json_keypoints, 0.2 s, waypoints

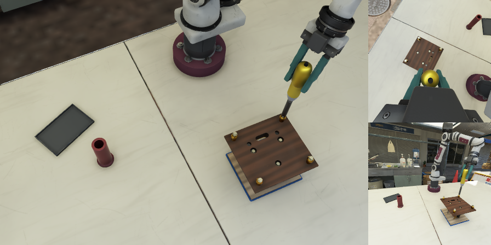R 368 55 290, 14 -37 -92, -94 -35 0, 34. Camera 719 -395 1005, -45 21 -87, 43 90 0
{"arm": {"points": [351.4, 99.3, 400.2, 393.2, 64.1, 290.0, 342.2, 45.0, 290.2]}}

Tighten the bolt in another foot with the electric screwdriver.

{"arm": {"points": [351.3, 99.0, 397.3, 377.2, 58.0, 287.1, 358.2, 50.9, 287.1]}}
